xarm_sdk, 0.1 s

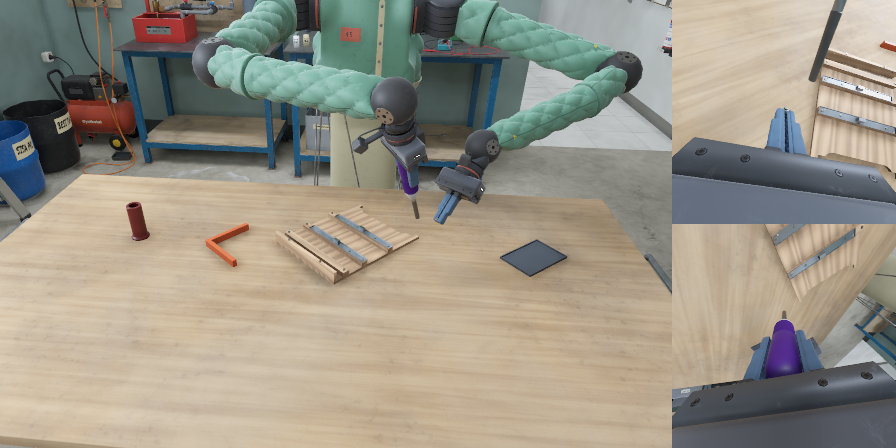R 808 138 279, -38 20 -90, -82 -53 22, 33. L 719 231 123, 55 -47 -69, -64 -77 1, 2. Base. Camera 1798 80 760, -85 -9 -53, -10 99 0
right.set_servo_cartesian([807.8, 138.4, 278.6, 166.0, 21.4, -62.4])
right.set_gripper_position(257)
left.set_servo_cartesian([719.3, 230.7, 122.9, 179.1, -46.1, -39.2])
left.set_gripper_position(14)
base.move(0.0, 0.0, 0.0)

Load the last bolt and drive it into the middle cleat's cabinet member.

right.set_servo_cartesian([803.1, 156.0, 287.7, 168.5, 25.9, -63.0])
right.set_gripper_position(0)
left.set_servo_cartesian([719.2, 230.9, 122.5, 179.1, -46.0, -39.2])
left.set_gripper_position(0)
